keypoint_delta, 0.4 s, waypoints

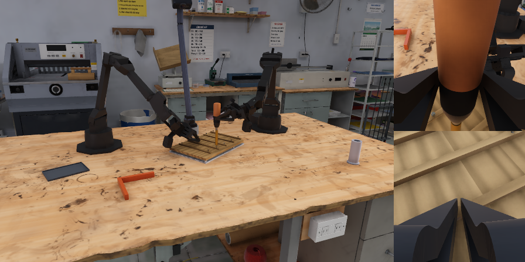R 6 427 1254, 66 67 35, 46 0 -89, 3. L 89 303 1194, -93 31 -21, -22 0 98, 30. Camera 1230, 0 29 96, 100 -1 0

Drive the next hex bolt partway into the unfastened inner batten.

R500500500 L501505495502499499495499518
